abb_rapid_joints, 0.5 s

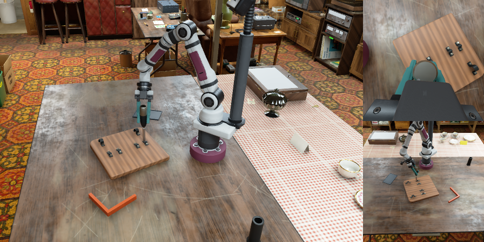R joints 85 21 120 -130 -67 61, 131 -275 148, 42 24 -87, 50 -86 1, 32. Camera 1142 506 932, -74 -42 -52, -51 86 3
MoveAbsJ [85.3,21.2,120.0,-129.6,-66.7,60.6], vmax, fine, tool0;
g_MoveTo 32.0;

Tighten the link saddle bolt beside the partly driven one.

MoveAbsJ [85.5,21.6,120.2,-129.6,-66.2,60.0], vmax, fine, tool0;
g_MoveTo 0.0;
